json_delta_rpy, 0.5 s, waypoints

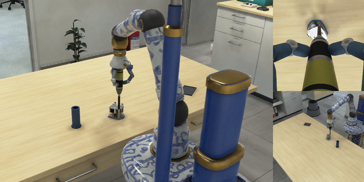R 493 -59 190, -1 1 -100, 54 84 0, 29, tips 0 -22 132, 23 11 132, -16 11 132. Base. Camera -744 821 884, 70 -56 -43, -61 -79 3

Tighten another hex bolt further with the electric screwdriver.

{"arm": {"position": {"x": 19.4, "y": -19.1, "z": -3.0}, "rotation": {"roll": 8.3, "pitch": 8.4, "yaw": 0.6}, "grip": 0.10, "thumb": {"thumb_x": 0.0, "thumb_y": 14.2, "thumb_z": -9.4}, "index": {"index_x": -21.9, "index_y": -10.5, "index_z": -15.1}, "middle": {"middle_x": 19.0, "middle_y": -11.9, "middle_z": -16.3}}, "base": {"forward": 0.0, "left": 0.1, "turn_left": 0.0}}
